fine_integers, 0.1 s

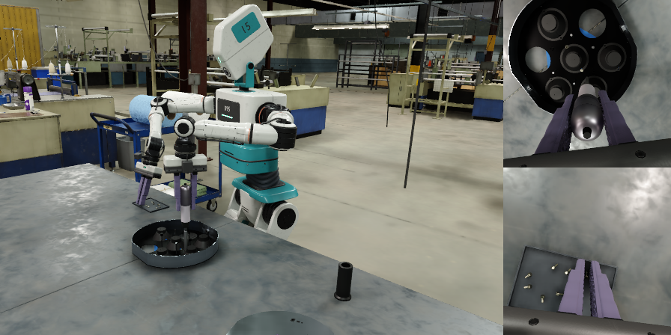R 493 -144 778, 32 12 -94, 36 -93 0, 9. L 484 369 934, 1 0 -100, -98 20 -1, 36. Base. Camera 931 1531 1409, -49 -83 -27, -86 50 3
49271,-14359,77836,-29815,-5515,-5244,914,48382,36937,93387,-19794,24236,-72,3565,0,0,0

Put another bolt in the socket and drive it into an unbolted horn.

49300,-14350,77695,-29814,-5508,-5237,957,48392,36947,93344,-19834,24255,-187,42,-6,12,5
